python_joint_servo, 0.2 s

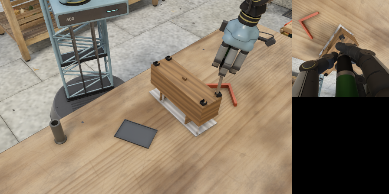R joints -37 52 -22 58 12 82 63, 803 348 1056, -11 -14 -98, 72 -70 2, 24, tips 0 -16 176, 30 -4 174, 0 31 179, -30 -4 174. Torso joints 505. Base. Camera 1377 -184 1638, -65 28 -71, 39 92 0
arm.servo_j([-0.642, 0.906, -0.380, 1.004, 0.204, 1.427, 1.104])
arm.gripper.move(0.024)
arm.move_thumb(0.000, -0.016, 0.176)
arm.move_index(0.030, -0.004, 0.174)
arm.move_middle(0.000, 0.031, 0.179)
arm.move_ring(-0.030, -0.004, 0.174)
torso.move(0.505)
base.move(0.000, 0.000, 0.000)

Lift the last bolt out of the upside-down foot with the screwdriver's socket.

arm.servo_j([-0.641, 0.909, -0.380, 1.000, 0.204, 1.428, 1.104])
arm.gripper.move(0.009)
arm.move_thumb(0.000, -0.003, 0.171)
arm.move_index(0.030, -0.004, 0.173)
arm.move_middle(0.000, 0.008, 0.171)
